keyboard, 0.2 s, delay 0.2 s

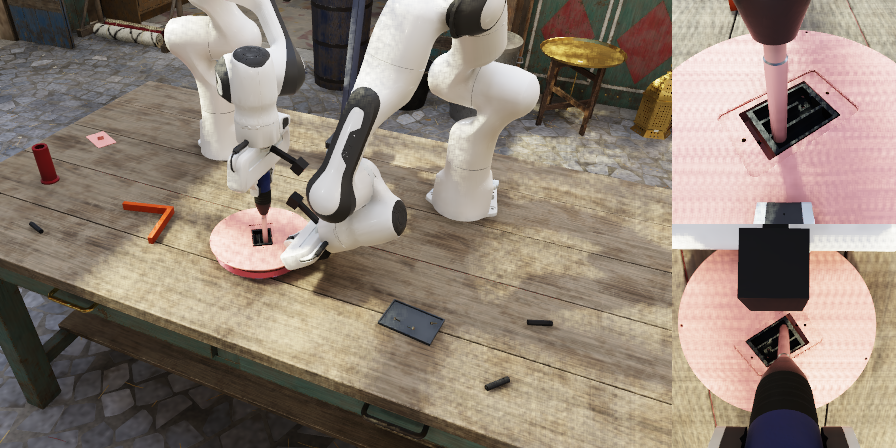R -147 655 1036, 1 100 -1, -40 0 -92, 37. L -86 790 1012, -79 50 35, 41 1 91, 0. Camera 1603, 1 59 81, 100 -2 0

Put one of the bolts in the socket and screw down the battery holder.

R> a1 f2 x9
